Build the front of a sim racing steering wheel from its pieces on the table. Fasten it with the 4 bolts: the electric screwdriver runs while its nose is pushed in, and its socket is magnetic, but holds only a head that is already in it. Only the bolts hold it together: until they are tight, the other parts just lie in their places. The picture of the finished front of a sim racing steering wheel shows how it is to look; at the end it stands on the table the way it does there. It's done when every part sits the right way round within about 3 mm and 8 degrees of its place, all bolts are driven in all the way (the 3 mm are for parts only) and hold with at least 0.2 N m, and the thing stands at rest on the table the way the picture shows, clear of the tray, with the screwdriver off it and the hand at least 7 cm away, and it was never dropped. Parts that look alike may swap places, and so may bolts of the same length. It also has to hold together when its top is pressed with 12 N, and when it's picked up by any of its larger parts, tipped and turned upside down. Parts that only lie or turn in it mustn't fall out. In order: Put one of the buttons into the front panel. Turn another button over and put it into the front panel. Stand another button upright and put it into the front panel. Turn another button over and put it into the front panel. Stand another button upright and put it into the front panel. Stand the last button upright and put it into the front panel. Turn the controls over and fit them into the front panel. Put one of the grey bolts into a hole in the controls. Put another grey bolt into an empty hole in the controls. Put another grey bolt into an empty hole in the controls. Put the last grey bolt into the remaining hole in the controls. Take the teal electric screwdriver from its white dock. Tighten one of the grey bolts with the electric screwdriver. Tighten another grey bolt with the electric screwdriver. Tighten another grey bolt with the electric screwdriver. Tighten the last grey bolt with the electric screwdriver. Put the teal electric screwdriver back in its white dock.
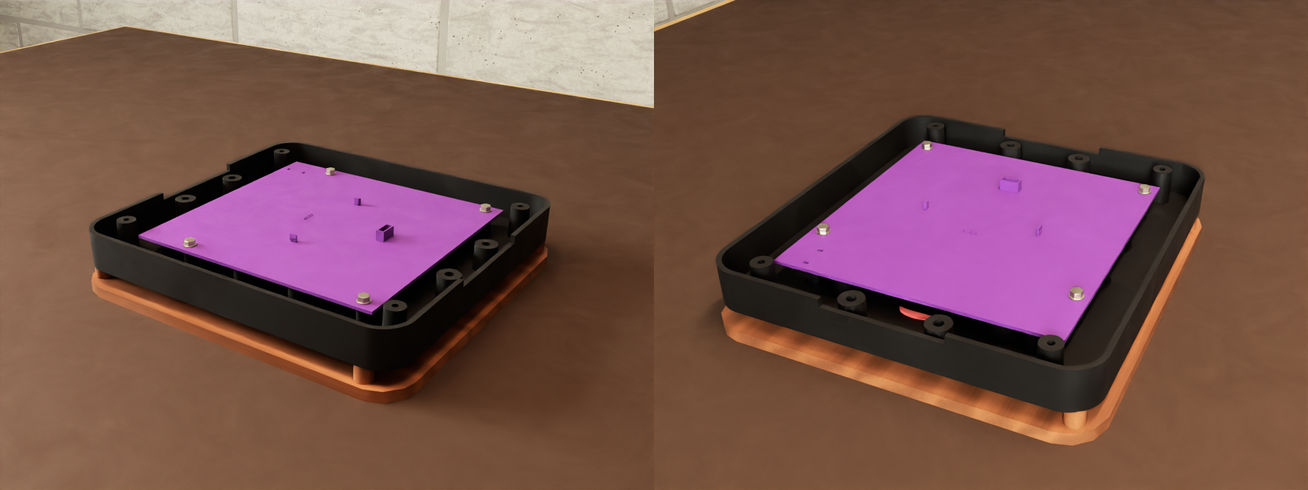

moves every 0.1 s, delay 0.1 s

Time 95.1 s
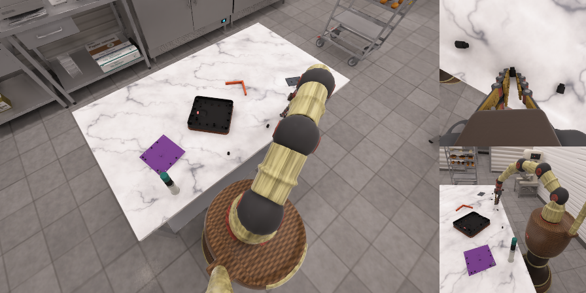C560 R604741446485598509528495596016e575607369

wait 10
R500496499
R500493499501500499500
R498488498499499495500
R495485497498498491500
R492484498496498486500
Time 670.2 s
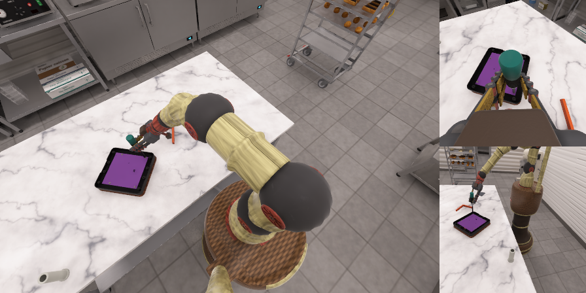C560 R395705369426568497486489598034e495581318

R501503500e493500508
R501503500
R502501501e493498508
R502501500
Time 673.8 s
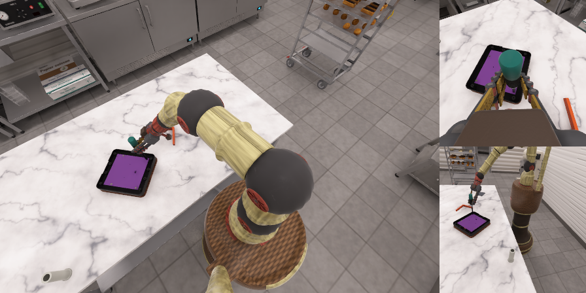C560 R393713371429571493485494599034e489585324

hold
R501501500
hold
hold
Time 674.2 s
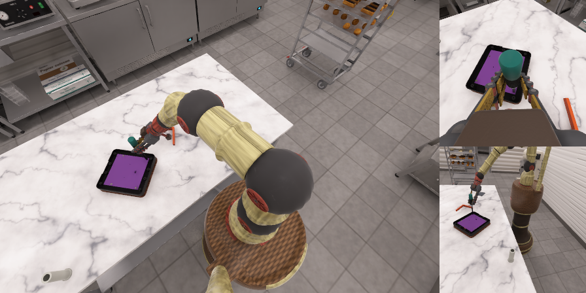C560 R393713371430571493485495599034e489585324

hold
R502501500
hold
hold
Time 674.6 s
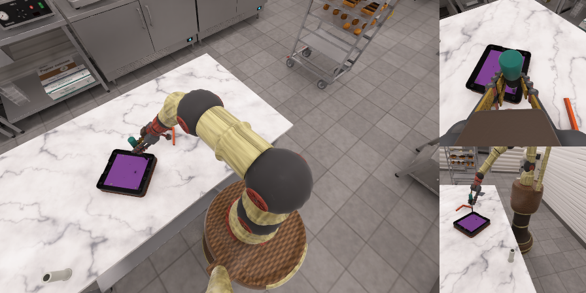C560 R393713371430571493485495599034e489585325

hold
hold
Re506515491
R501499499
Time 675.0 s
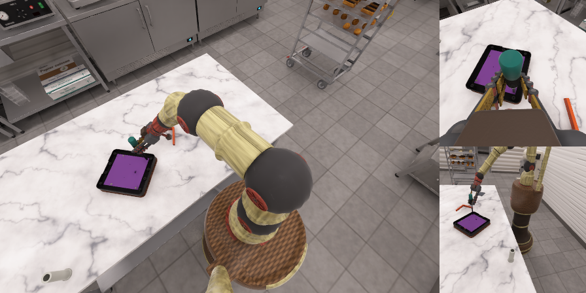C560 R393713371430571493485495599034e489585325

R502498499
R502494499e498496502
R501493501
R501489501
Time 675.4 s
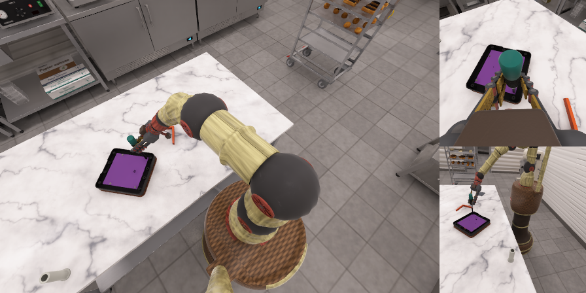C560 R393710371430571493485494599034e491585322

R502487500
R503488499
hold
hold
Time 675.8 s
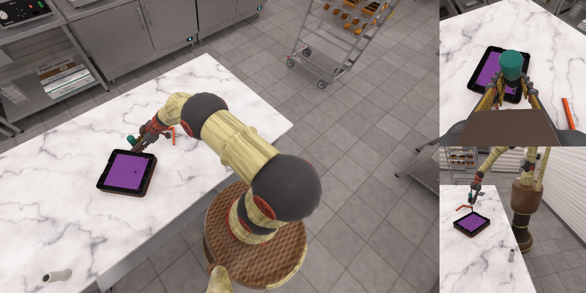C560 R394709370430571494485494599034e492584321

hold
hold
hold
hold
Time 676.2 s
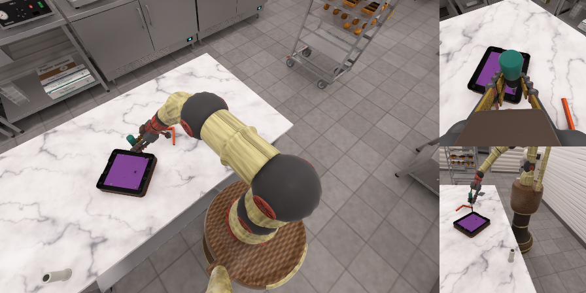C560 R394709371430571494485494599034e492584321

hold
hold
hold
hold
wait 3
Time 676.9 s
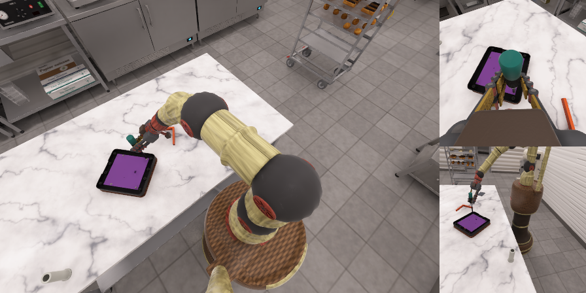C560 R394709371430571494485494599034e492584321

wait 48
R502496500
R501494500
R498490500
R491483500
R481478501
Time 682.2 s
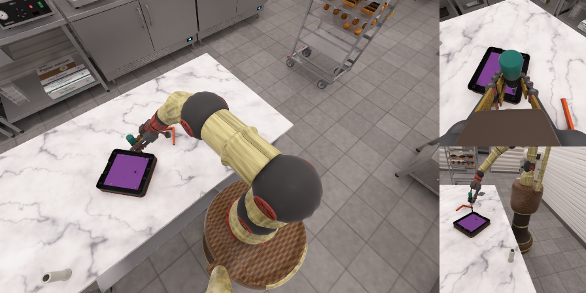C560 R394708371430571494485494599034e492583321

R469477504e481493507
R459481505
R451486507
R451497505
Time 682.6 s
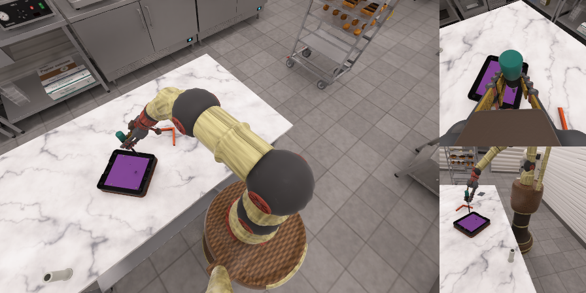C560 R381702372430571494485494599034e486582323

R454504506
R462510506500501501500
R472514505
R482514503
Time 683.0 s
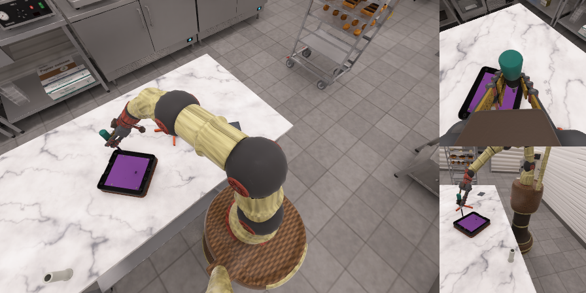C560 R363704374430571493485495599034e475588327

R492509501
R499504500
hold
hold
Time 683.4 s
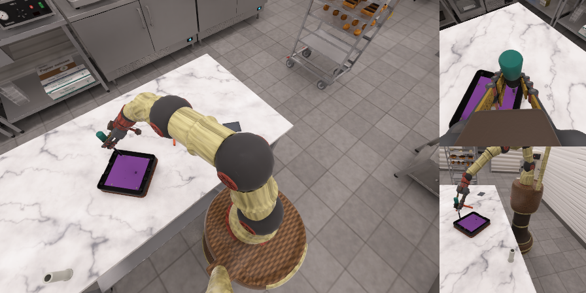C560 R357709375430571494486495599034e471594328

hold
hold
hold
hold
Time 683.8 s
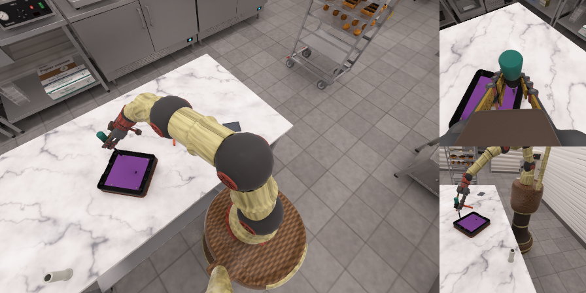C560 R357710375430571494486495599034e471594328

hold
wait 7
R502498502499500499500
R504500503498500498500
R504503504497500498500
